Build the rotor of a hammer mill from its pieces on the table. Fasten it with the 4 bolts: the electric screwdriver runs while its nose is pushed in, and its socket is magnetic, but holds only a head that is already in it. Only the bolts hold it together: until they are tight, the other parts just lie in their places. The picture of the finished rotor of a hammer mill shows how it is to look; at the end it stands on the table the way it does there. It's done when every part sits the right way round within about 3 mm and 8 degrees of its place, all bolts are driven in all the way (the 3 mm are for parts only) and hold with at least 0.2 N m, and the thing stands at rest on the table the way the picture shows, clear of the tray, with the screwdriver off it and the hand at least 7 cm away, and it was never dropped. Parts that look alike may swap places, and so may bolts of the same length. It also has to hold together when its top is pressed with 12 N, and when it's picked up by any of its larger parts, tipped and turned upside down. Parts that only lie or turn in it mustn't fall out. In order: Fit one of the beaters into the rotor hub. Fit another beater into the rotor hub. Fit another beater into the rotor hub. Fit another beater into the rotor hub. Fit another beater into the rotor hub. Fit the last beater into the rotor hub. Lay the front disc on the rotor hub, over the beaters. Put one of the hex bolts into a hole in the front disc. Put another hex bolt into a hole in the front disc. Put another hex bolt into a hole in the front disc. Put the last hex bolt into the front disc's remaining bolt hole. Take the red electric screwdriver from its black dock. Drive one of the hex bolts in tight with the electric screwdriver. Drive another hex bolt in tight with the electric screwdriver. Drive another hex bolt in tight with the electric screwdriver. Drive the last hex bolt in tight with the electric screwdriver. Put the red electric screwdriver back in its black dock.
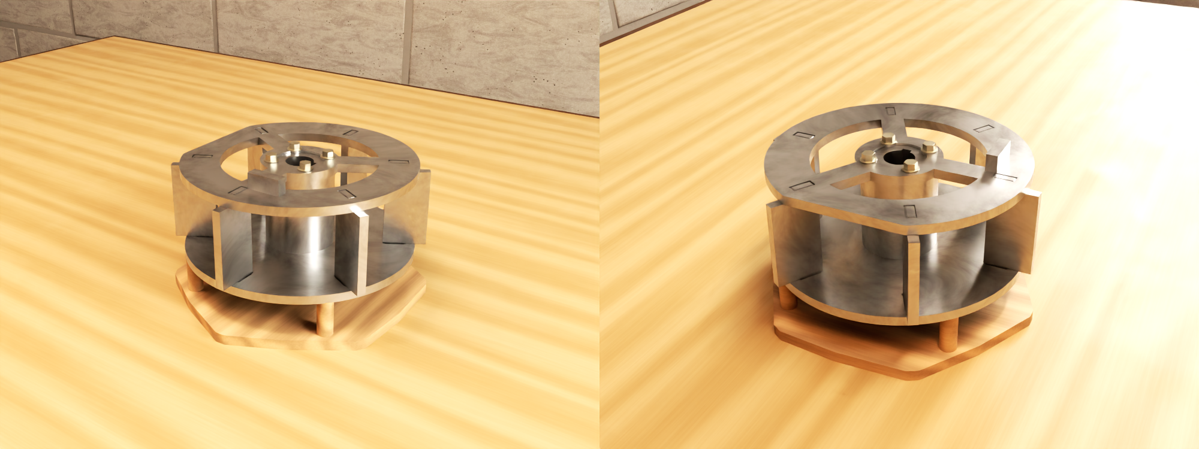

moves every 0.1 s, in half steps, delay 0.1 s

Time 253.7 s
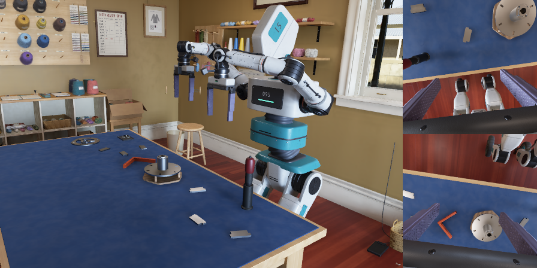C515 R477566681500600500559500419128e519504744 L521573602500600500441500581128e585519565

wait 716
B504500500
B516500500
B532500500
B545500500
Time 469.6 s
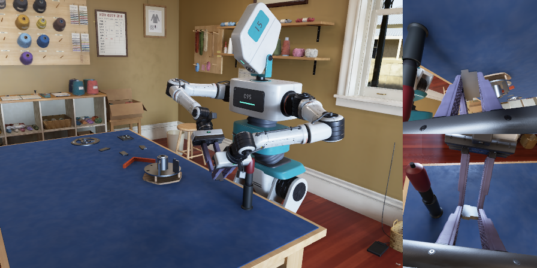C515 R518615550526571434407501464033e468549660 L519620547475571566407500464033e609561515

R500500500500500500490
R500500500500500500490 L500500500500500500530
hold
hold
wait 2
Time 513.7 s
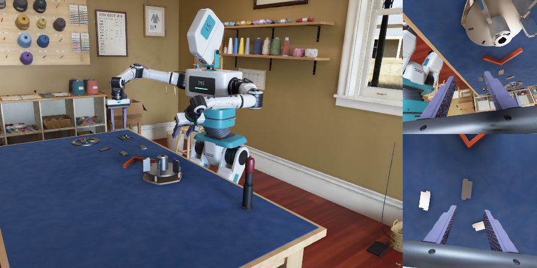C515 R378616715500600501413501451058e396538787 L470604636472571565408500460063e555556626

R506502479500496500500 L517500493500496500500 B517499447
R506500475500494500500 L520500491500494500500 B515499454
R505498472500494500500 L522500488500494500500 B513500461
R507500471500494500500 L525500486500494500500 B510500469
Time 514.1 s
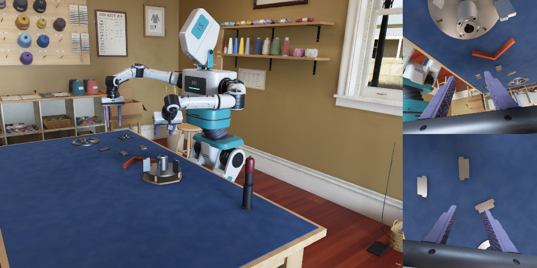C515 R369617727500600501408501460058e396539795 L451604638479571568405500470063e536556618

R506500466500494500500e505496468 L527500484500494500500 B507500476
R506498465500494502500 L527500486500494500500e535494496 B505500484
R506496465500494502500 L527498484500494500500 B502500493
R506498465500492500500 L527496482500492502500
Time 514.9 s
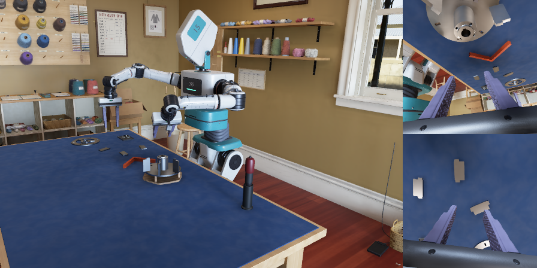C515 R368617721500600501410501457058e397538789 L453604635477571567406500467063e540555615

hold
R500500498 L502500498
hold
L500500500
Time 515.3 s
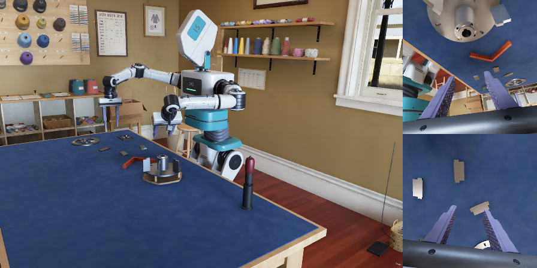C515 R368617720500600501409501458058e397538789 L454604635477571567406500467063e540555615

L500500500
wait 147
R505504497
R509512493500498500500
R520526487500494500500
R532540481500490500500
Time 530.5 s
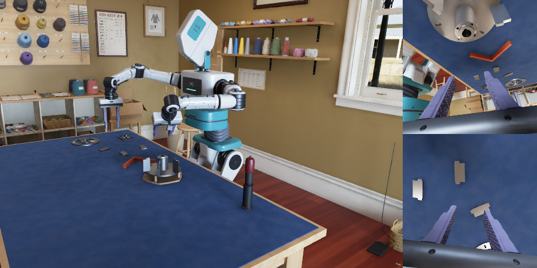C515 R370618719500600501410501457058e397538788 L454604635477571567406500467063e540555615

R541554473498488500500
R550564468498488500500
R549570472498488500500
R543570477498488500500
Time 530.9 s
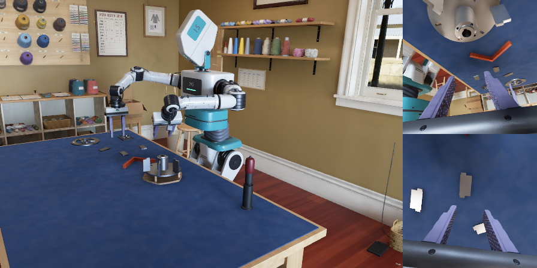C515 R381633713500600500415500447058e396545783 L454604635477571567406500467063e540555615

R531562483500492500500
R520552487500496500500
R509538493498498500500
R504522499
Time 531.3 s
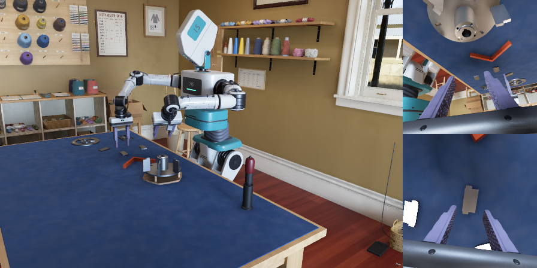C515 R386644710500600500417500444058e396549780 L454604635477571567406500467063e540555615

R500510500
hold
hold
R500500500
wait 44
R500508500
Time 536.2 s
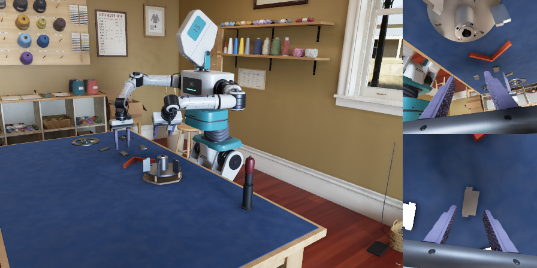C515 R386646710500600500417500444058e396551779 L454604635477571567406500467063e540555615

R502518500
R502528500
R500532500e502510488
R500526502 Le500500500
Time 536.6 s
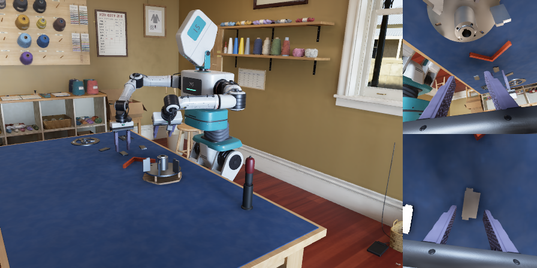C515 R386652710501600500417500444058e396553778 L454604635477571567406500467063e540556615

R500514500
hold
hold
hold
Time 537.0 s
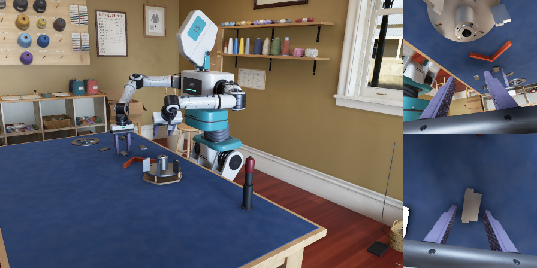C515 R386654710501600500417500444058e396554777 L454604635477571567406500467063e540555615

R498500500500500500460
R500500500500500500460
R500500500500500500460
hold
hold
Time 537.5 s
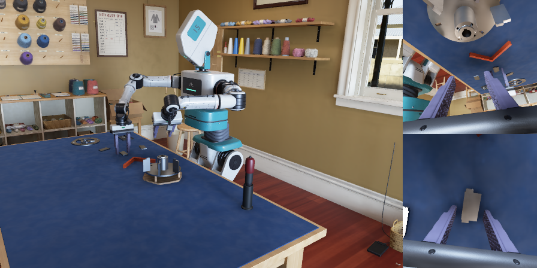C515 R386654710500600500417500444041e396554777 L454604635477571567406500467063e540555615

R500500500500500500460
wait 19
L500500500500500500496
R500492500 L497500506499504504500
R502482498 L491500515496508511500
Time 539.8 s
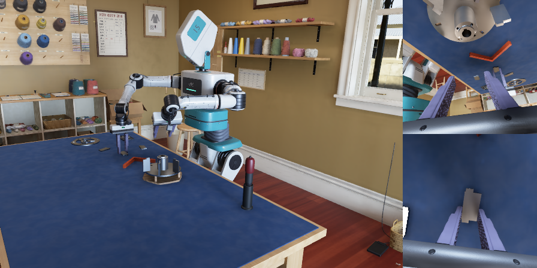C515 R386653710500600500417500444033e396553777 L453604635477571567405499468060e540555615

R504464501496498497500 L483500530490518521500
R510448504493496491500 L476502545486528532500
R516436511483492479500 L468504557481536541500
R525432520473486469500 L465504565477542549500
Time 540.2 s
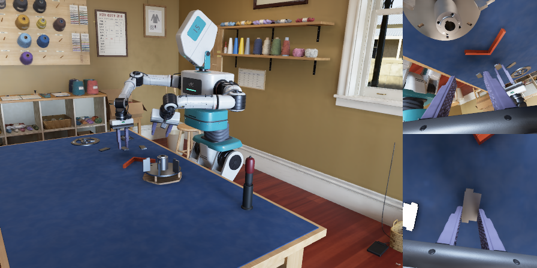C515 R388643711508599493419503441033e395550785 L448605644473572564404474489059e540557615

R532428528460482461500 L460504570475544551500
R537428533453480455500 L457506572475544551500e482506501
R535434532452480457500 L457504572473544550500
R530440527456484462500 L459504572474546548500
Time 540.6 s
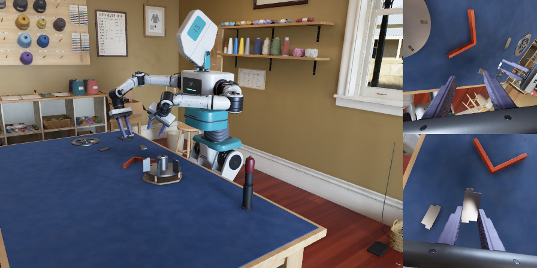C515 R396627718540585466430504429033e397554809 L439605660467573560424442529059e536558615

R521454522466490472500 L459504572472546548500
R512470514478494484500 L457504572470544548500
R507486507489496492500 L459502572470544548500e458504507
R504496501 L459500572470546548500
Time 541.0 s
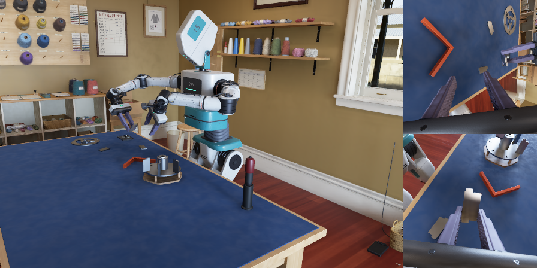C515 R399620721553571454435500424033e399558817 L429606677461573556465432564059e527560616

L459502572468546545500
R500500500 L459504572466544545500
L462502571466544545500e444498517
L464502571464544543500
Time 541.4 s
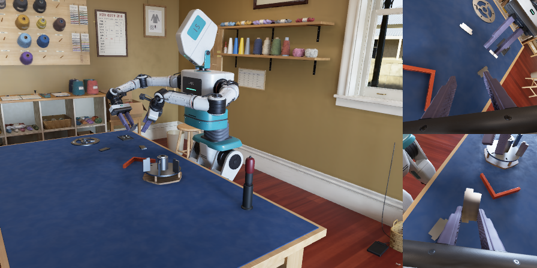C515 R399620721553571454435500424033e399558817 L420607693455572552514448584059e515561619

L462500571462544542500
L460502570462544542500
L463502565467540537500
L466502555470534531500
